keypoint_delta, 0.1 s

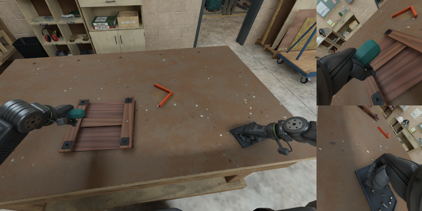R 387 588 302, 0 100 0, -78 0 63, 0, tips 15 33 89, 16 45 91, 6 37 54, -8 35 49, -18 34 44. L -328 473 322, 8 100 1, 0 1 -100, 0, tips 14 -40 97, 19 -19 91, 5 -35 64, -8 -32 62, -19 -31 60. Base. Camera 598, 0 76 65, 100 0 0

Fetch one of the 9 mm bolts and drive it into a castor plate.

R500486499500499500500499500t500502499i500498499m500500501r500500500l500500501 L500499500500499500500499500t504488495i504515483m500499498r500498493l501498490 B500500500
